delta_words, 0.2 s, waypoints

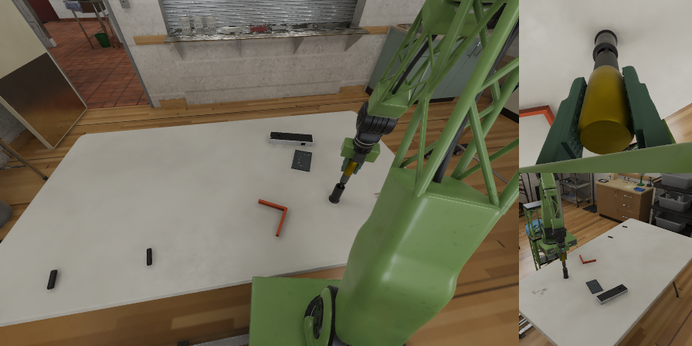R 345 558 514, 2 100 5, 95 0 -31, 34. Base. Head 2 48. Camera 747, 0 74 67, 100 0 0

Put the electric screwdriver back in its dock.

R left 1 down 7 tipaway 0 close 9 B500500500
